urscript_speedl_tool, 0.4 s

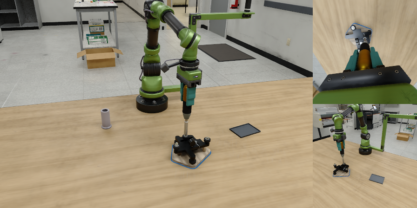R 114 421 880, 1 100 0, -38 0 93, 34. Camera 1404, 0 45 89, 100 0 0

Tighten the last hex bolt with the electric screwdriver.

speedl(in_tool([0.091, -0.075, -0.043, 0.00, 0.00, 0.00]), a=5)
rq_move(254)
